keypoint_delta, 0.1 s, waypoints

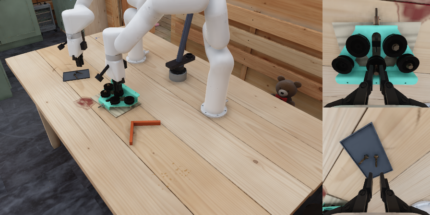R -458 727 1342, 0 100 1, 19 -1 98, 16. L -213 725 1099, 0 100 -1, -69 1 72, 13. Camera 810, 0 62 79, 100 0 0

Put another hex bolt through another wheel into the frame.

L498500498507500488489500508
